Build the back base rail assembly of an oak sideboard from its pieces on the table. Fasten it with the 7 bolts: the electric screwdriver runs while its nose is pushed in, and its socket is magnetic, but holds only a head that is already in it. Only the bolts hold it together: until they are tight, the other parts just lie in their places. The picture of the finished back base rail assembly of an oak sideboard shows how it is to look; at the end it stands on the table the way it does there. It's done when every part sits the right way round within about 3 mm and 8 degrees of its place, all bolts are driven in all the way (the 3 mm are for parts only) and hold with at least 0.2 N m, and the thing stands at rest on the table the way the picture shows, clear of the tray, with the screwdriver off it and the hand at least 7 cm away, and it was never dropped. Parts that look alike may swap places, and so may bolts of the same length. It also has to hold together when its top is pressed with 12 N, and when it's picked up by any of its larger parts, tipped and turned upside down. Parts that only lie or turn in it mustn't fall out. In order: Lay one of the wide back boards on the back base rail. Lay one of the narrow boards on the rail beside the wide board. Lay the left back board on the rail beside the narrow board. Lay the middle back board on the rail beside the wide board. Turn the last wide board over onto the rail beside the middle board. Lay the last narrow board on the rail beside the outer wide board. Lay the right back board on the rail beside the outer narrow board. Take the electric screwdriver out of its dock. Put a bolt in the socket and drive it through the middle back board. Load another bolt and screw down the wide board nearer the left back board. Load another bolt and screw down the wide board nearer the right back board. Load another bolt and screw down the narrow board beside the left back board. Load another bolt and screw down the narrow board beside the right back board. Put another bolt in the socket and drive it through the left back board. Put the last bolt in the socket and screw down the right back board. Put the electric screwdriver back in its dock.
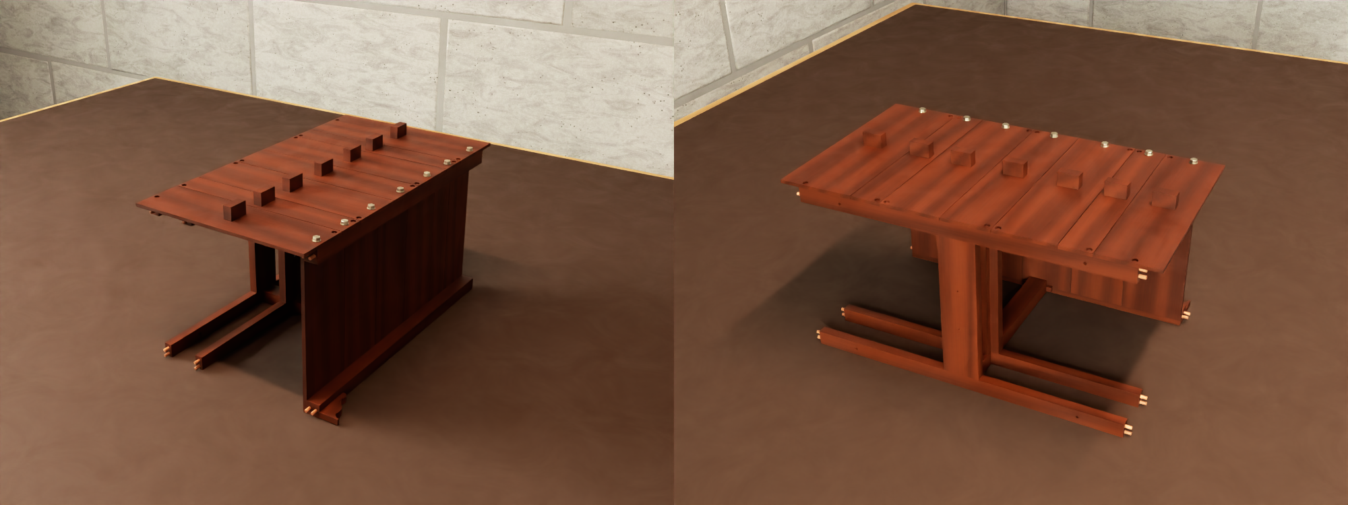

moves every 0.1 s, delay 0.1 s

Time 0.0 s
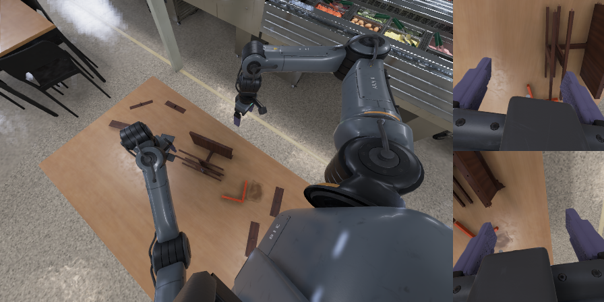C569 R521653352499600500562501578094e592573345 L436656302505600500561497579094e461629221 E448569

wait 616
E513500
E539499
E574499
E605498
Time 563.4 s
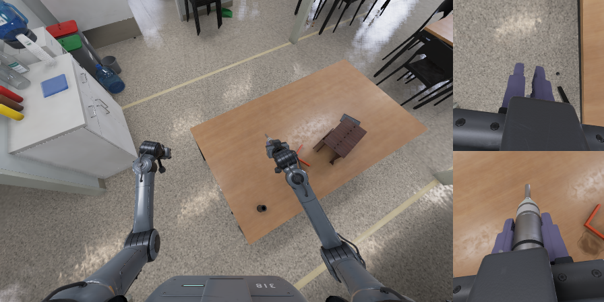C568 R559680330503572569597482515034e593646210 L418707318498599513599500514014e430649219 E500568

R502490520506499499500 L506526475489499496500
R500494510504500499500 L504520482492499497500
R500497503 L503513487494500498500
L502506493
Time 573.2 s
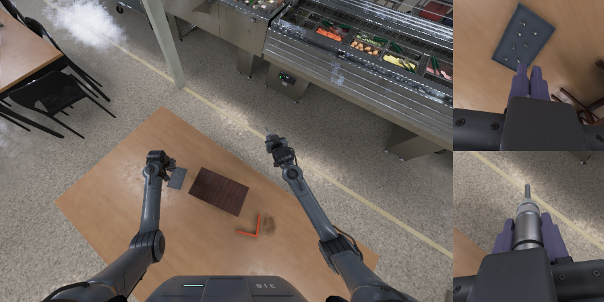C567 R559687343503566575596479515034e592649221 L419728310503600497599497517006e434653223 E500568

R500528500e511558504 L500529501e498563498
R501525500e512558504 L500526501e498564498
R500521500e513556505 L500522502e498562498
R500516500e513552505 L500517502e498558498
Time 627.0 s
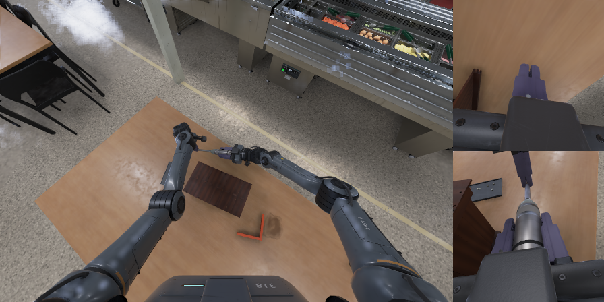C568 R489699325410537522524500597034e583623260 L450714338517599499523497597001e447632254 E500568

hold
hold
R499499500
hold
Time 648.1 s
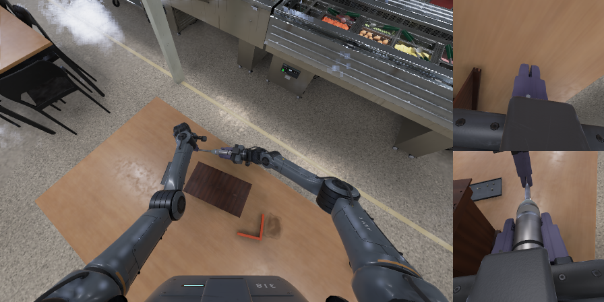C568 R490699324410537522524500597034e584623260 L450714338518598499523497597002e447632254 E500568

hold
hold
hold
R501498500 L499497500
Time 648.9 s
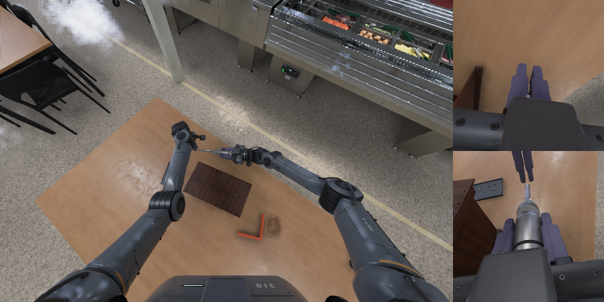C568 R493697324410537522524500597034e588622259 L449710338518598499524497597008e447633253 E500568

R511495498
R506494499
R503491500498498501500
R504484501495496501500
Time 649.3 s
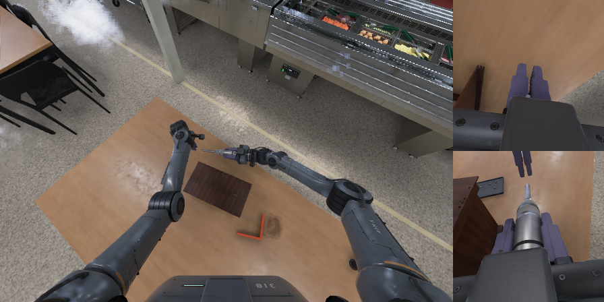C568 R496695323410537521523502597034e591621259 L448709338518598499524497597008e446633253 E500568

R506475501492494501500
R507467499490491501500e510476516
R507460498488489502500
R507457497487489502500 L499499501500501501500
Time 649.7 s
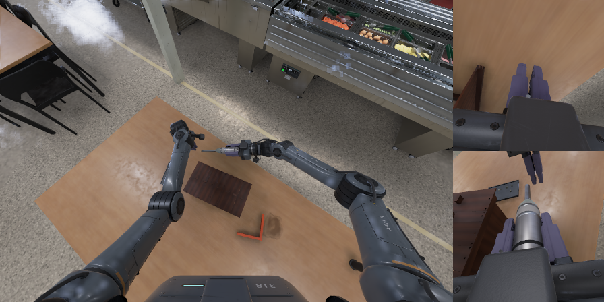C569 R499681322407538504511517598034e595611265 L448709339518598499524497597008e446633253 E500568

R507456496487488501500 L496499501501502502500
R505460495487487500500 L491498500502505504500
R501464494488487500500 L485497500503508506500
R495469491490487499500 L480495500504510508500
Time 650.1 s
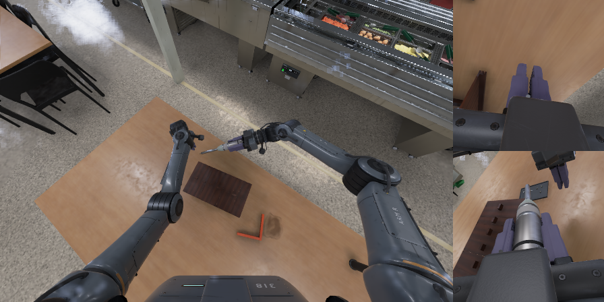C568 R502665321409537482495533594034e595602271 L446708339514599500529496596008e445633252 E500568

R490472489492487497500 L480493498505512509500
R486472486495488494500 L481490496505513510500
R483471482497488492500 L482488493505514510500
R483471480500489490500 L486485488505515509500
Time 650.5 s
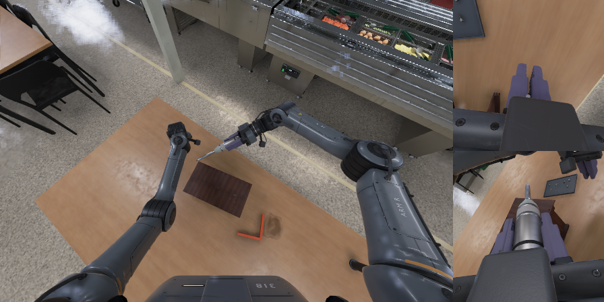C568 R496650315418541460480544588034e587589281 L436704337498600507550495587008e436639244 E500568

R486471481502491488500e495469510 L490482483504515508500
R491472482503493487500 L495478478504515507500
R496474483504494486500 L499473473505515506500
R500477482505495485500 L505471468505515504500
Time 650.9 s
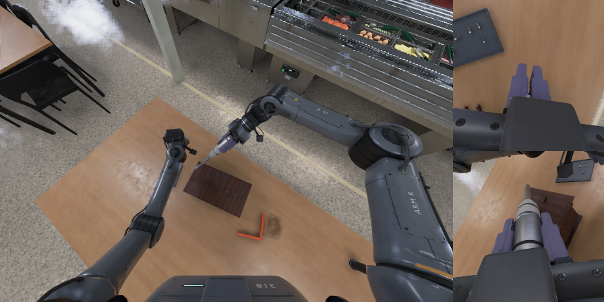C568 R492638307433559454479544587034e586576284 L434694327490598516569495572008e425644230 E500568

R503479483505495485500 L511473466505515503500
R506482485505497484500 L514477468505516502500
R507485486505498484500 L515481470506516501500
R508489487506499484500 L516487473507516500500
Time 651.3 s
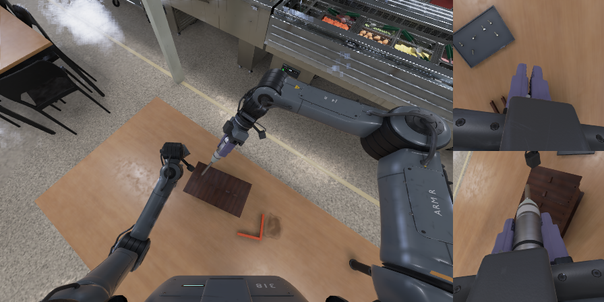C568 R494630300453577458485540590034e584564286 L440683313492596527584493553008e415646214 E500568

R508493488506501485500 L518493476507517500500
R508497490507502485500 L519498481507517500500
R506500493508503485500e488479502 L519502484507516500500
R504503494508505486500e486476501 L519505487507516501500
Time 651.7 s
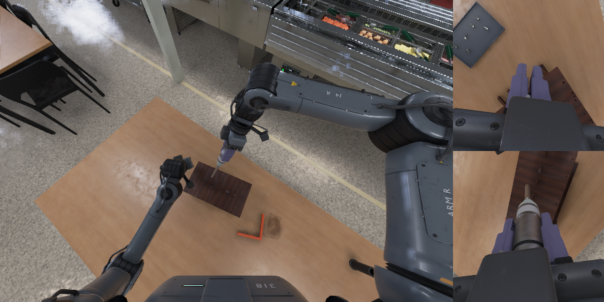C569 R497628295472591468496532595034e580555286 L448682304500592538595488529008e414646200 E500568

R503506495508506487500 L521507490507516501500
R502510496509507488500e482485501 L523507492508516501500
R500512497509508488500e478482501 L524507493508516501500
R499516499509508489500 L527506494507516502500
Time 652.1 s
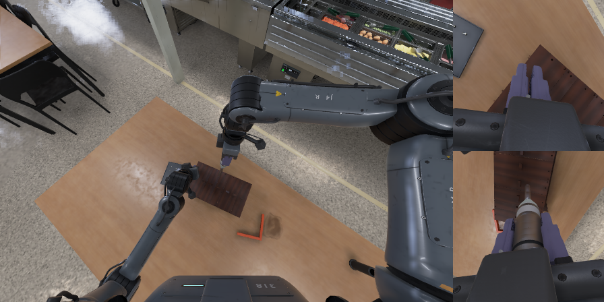C569 R497633293488598484512518598034e572548287 L458685300508588548599489503008e413645191 E500568

R498519501509508490500e473498503 L532503494507516502500
R498522501508507491500e473499503 L537500493507515502500
R499523501506506493500e475498502 L539500492506513503500
R500519501504504496500e482499501 L536504492505511503500
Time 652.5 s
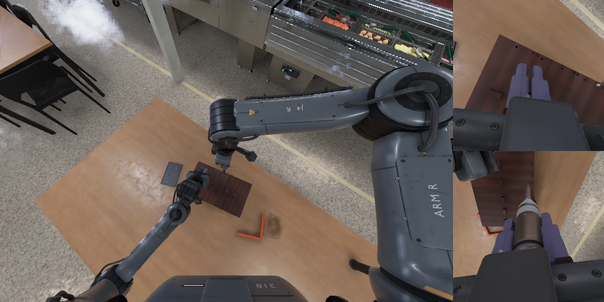C569 R495643293500600496524504597034e561547288 L473686296516583553598494480008e406644197 E500568

R501512501502502498500 L529507493504508502500
R500507500 L520509494502505501500
L510509497
R500499500 L504506499
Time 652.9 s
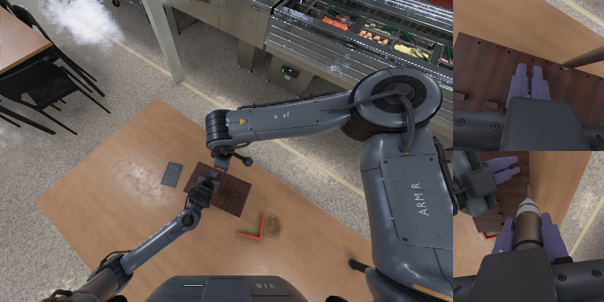C569 R495648293502600498526502597034e559549288 L482690294519581555596497472008e407644201 E500568

hold
hold
hold
hold
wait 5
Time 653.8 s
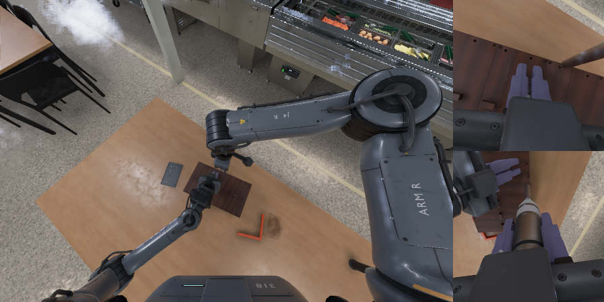C568 R495647293502600498526502597034e559549288 L483691294519581555596497472008e407645201 E500568

hold
hold
hold
L500500500
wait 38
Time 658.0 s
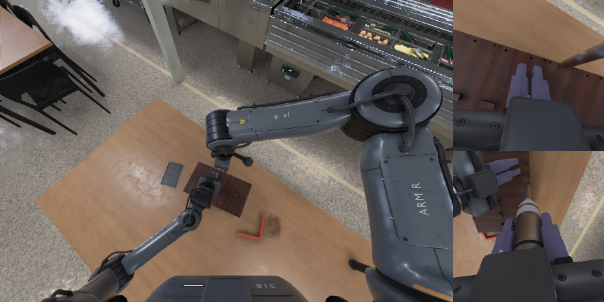C568 R495647293502600498526502597034e559549288 L483691294519581555596497472008e407645201 E500568

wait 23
R500500500
R501503500
R501505500
R501506501
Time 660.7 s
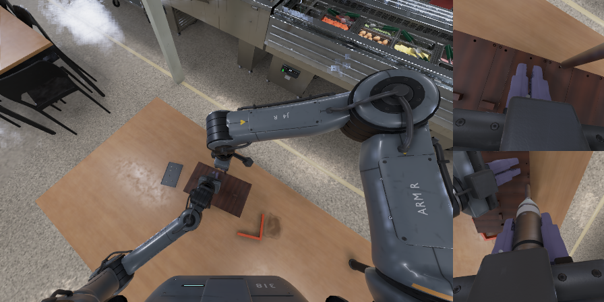C568 R496649292502600498526502597034e559550289 L483691294519581555596497472008e407645201 E500568

R501504501
R501502500
R500501500
hold
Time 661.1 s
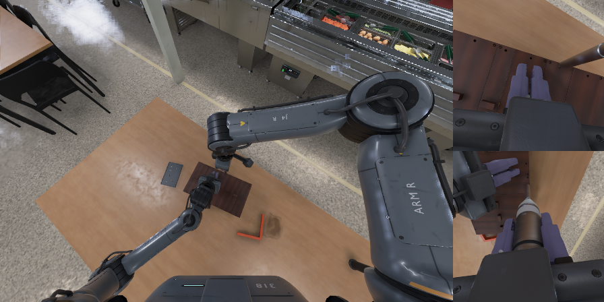C568 R496650293502600498526502597034e559551289 L483691294519581555596497472008e407644201 E500568

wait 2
R501499500
hold
R500500500
hold
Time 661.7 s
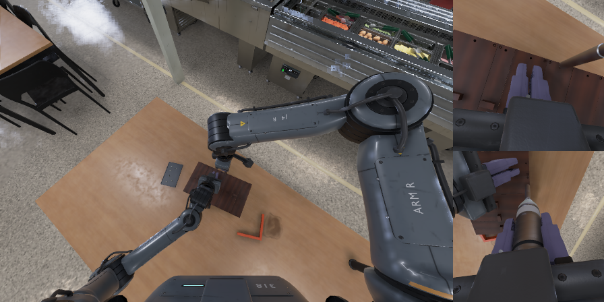C568 R496651293502600498526502597034e559551289 L483691294519581555596497472008e407645201 E500568

R500501500
hold
hold
R500502500
hold
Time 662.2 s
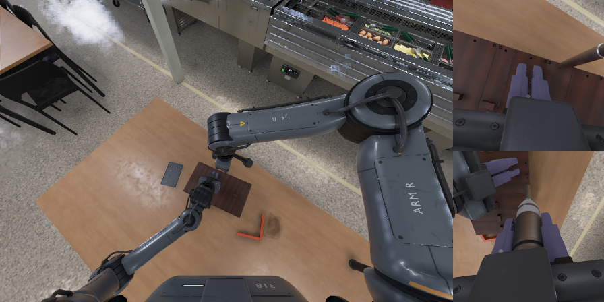C568 R496651293502600498526502597034e559551289 L483691294519581555596497472008e407645201 E500568

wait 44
R500500499
R500499499
R500499499
R500498500
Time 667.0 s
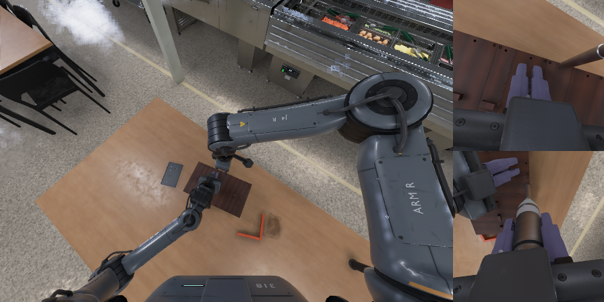C568 R496651292502600498526501597034e559551289 L483691294519581555596497472008e407644201 E500568

hold
hold
R499499500
R499500500
hold
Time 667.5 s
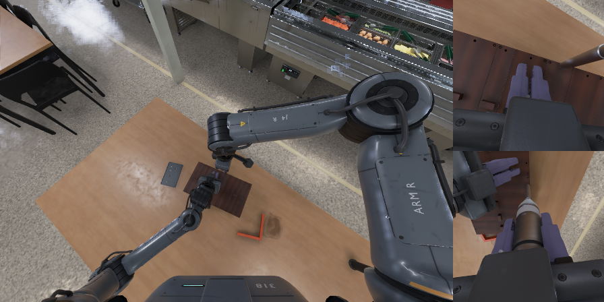C568 R496651292502600498526502597034e559551289 L483691294519581555596497472008e407644201 E500568

hold
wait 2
R500500501
hold
R500500500
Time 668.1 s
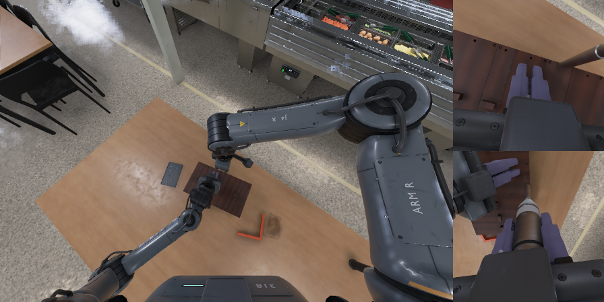C568 R496651293502600498526502597034e559551289 L483691294519581555596497472008e407645201 E500568

R500501500
hold
R501500500
hold
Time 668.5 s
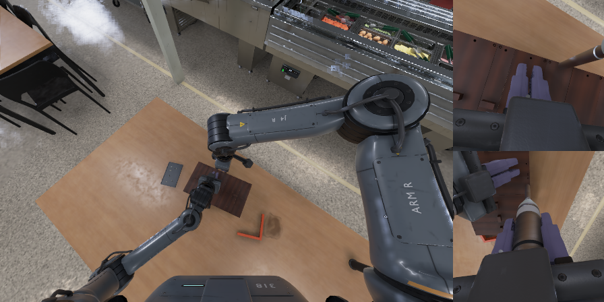C568 R496652293502600498526502597034e559552289 L483691294519581555596497472008e407644201 E500568

hold
R500499501500501499500
hold
hold
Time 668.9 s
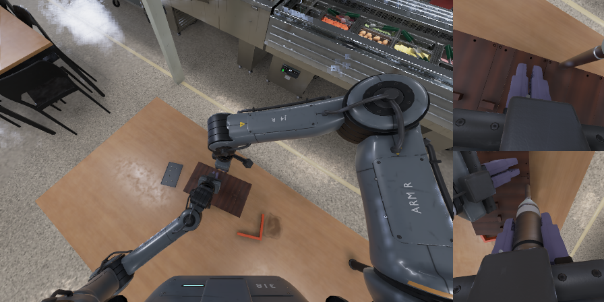C568 R496652293502600497526502596034e559552289 L483691294519581555596497472008e407644201 E500568

hold
hold
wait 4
R500499500501499499500
hold
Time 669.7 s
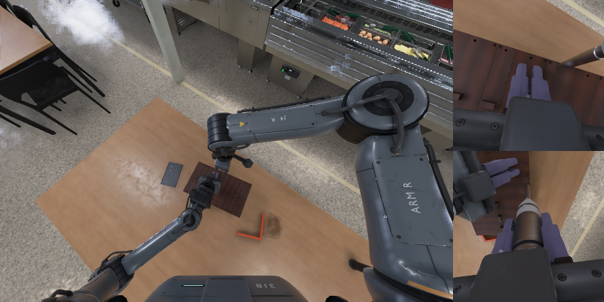C568 R496652293502600498526502597034e558552289 L483691294519581555596497472008e407644201 E500568

hold
hold
hold
hold
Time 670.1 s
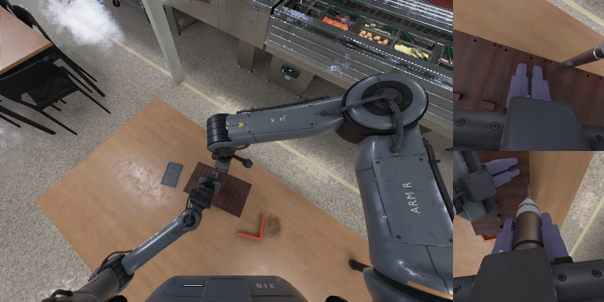C568 R496652293503600498526501597034e558552289 L483691294519581555596497472008e407644201 E500568

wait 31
L500501500
L500502500
L500504500
L501505501
L501505501
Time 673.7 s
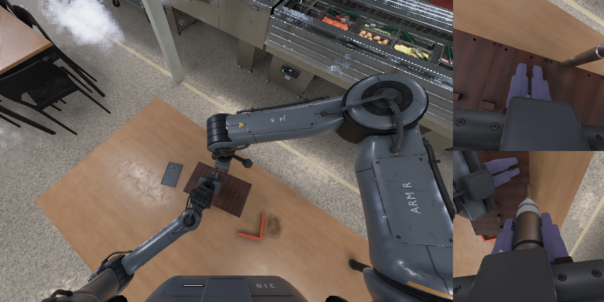C568 R496652292503600498526501597034e558552289 L483692294519582555596497472008e408645201 E500568

R500500501 L501504500
R500502501 L500503500
R500503501 L500502500
R501502501
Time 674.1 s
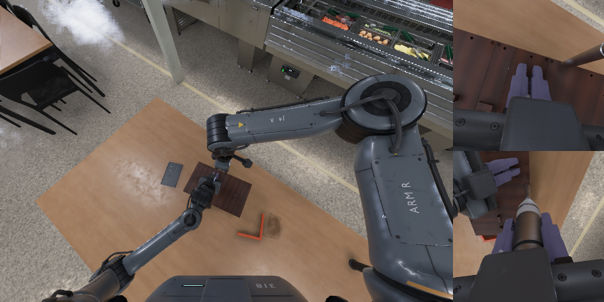C568 R496652293503600498525502597034e558552289 L483693294519581555596496472008e408645201 E500568

R502504500
R502505500
Re499500500
R501504500
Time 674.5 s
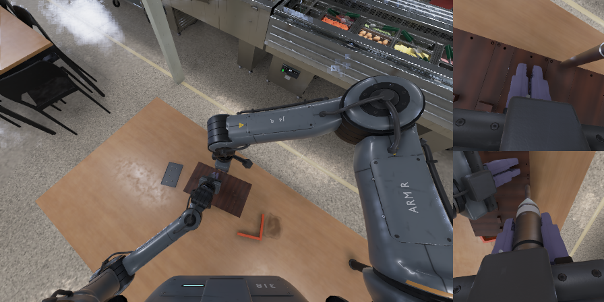C568 R496653293502600498525502597034e558553289 L483693294519581555596496472008e408645200 E500568

hold
hold
R500503500
hold
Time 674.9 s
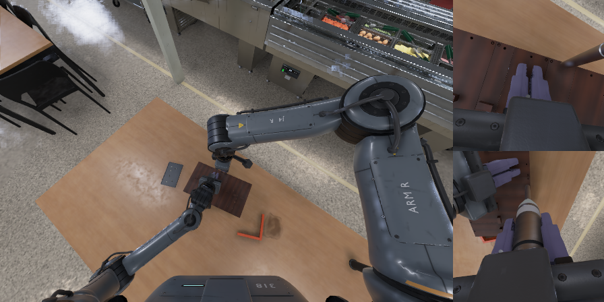C568 R496653293502600498525502597034e558552289 L483693294519581555596496472008e408645200 E500568

hold
hold
R501502500
hold
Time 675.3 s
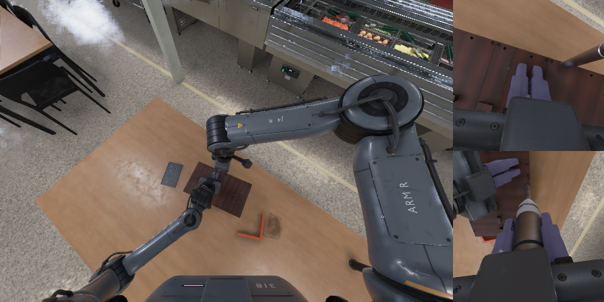C568 R496653293503600498525502597034e557552289 L483693294519581555596496472008e408645200 E500568

R501503500
hold
hold
R500503500
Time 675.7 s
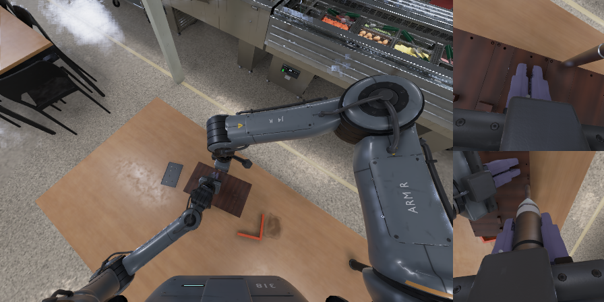C568 R496653293503600498525502597034e558552289 L483693294519581555596496472008e408645201 E500568

R501504500
hold
hold
hold
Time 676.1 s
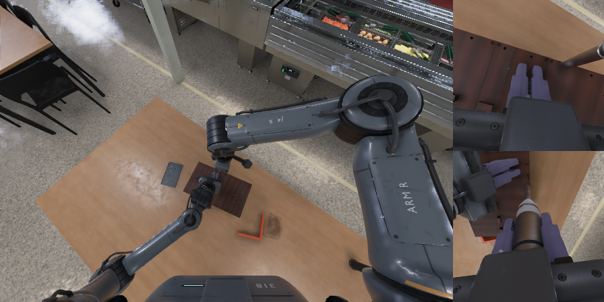C568 R496653293503600498525502597034e558552289 L483693294519581555596496472008e408645201 E500568

hold
hold
hold
R501504500
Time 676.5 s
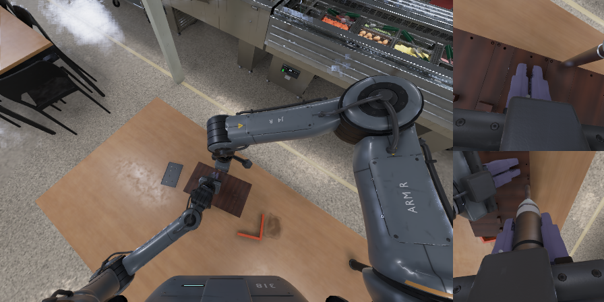C568 R496653293502600498525502597034e558552289 L483693294519581555596496472008e408645201 E500568

hold
hold
R501504500
hold
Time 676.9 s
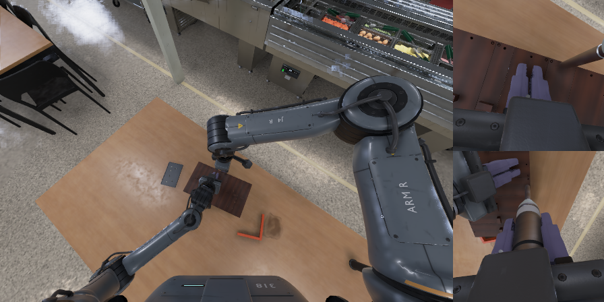C568 R496654293502600498525502597034e558553289 L483693294519581555596496472008e408645201 E500568

hold
hold
R501503499
hold
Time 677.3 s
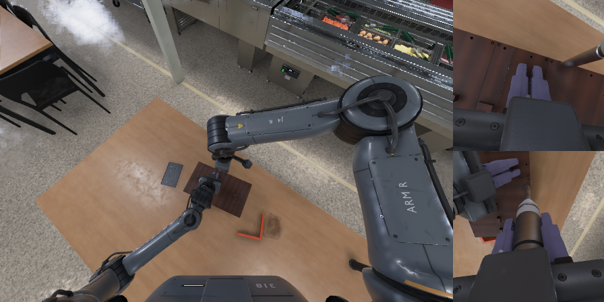C568 R496654293502600498525502597034e558553289 L483693294519581555596496472008e408645201 E500568

hold
hold
R501504500
hold
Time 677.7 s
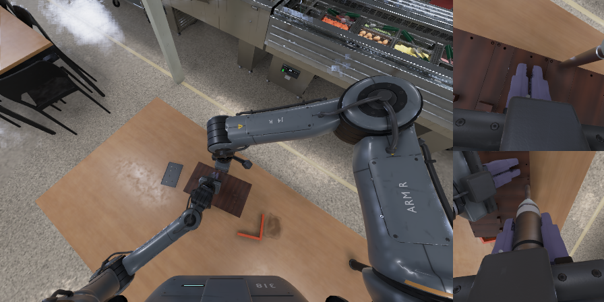C568 R496654292502600498525501597034e558553289 L483693294519581555596496472008e408645200 E500568

R501503500
hold
hold
hold
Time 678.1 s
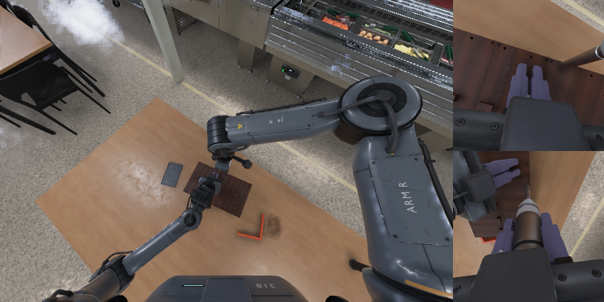C568 R496654292502600498525501597034e558553289 L483693294519581555596496472008e408645201 E500568

hold
hold
hold
hold
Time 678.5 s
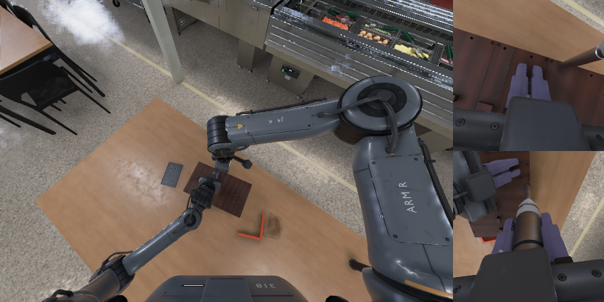C568 R496654292503600498525501597034e558553289 L483693294519581555596496472008e408645201 E500568

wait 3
R500502501
R500500501
R500499500
R501499500
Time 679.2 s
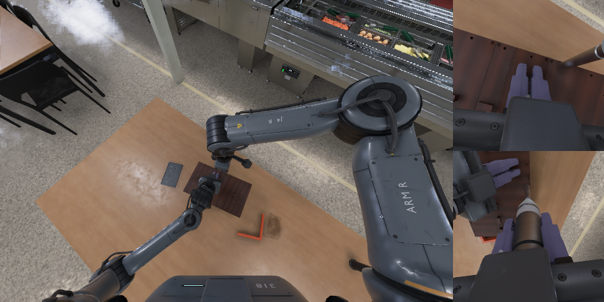C568 R496653293503600498525502597034e557553289 L483693294519581555596496472008e408645201 E500568

R501499500
hold
hold
hold
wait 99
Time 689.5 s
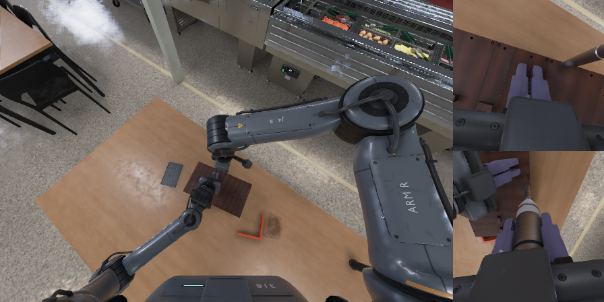C568 R496653292503600498526501597034e558552289 L483693294519581555596496472008e408645201 E500568

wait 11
R500497501
R501494501
R501487501
R500482500e502486497
R499483499
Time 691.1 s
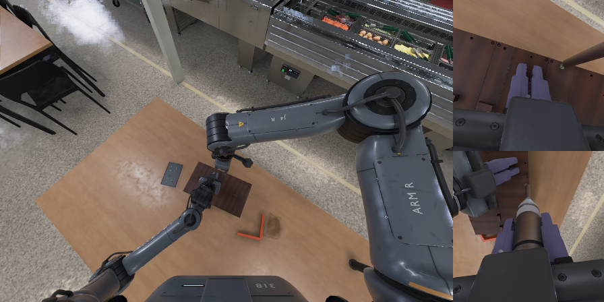C568 R496649293503600498525501597034e558549288 L483693294519581555596496472008e408645201 E500568

R499488500
R499493500 L500499499
L500495499
R498497501499500501500 L496488502500499501500
